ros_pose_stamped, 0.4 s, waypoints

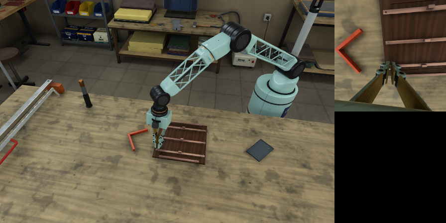R -262 -972 52, 6 -14 -99, 92 40 0, 6. Base. Camera 350 -1506 1120, -50 50 -70, 71 70 0
pose: {position: {x: -0.2618, y: -0.9723, z: 0.0522}, orientation: {x: 0.545, y: 0.835, z: -0.043, w: 0.061}}
gripper: {position: 0.0060}
base: {forward: 0.0000, left: 0.0000, turn_left: 0.000}

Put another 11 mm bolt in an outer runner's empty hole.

pose: {position: {x: -0.2619, y: -0.9729, z: 0.0490}, orientation: {x: 0.544, y: 0.835, z: -0.042, w: 0.061}}
gripper: {position: 0.0070}
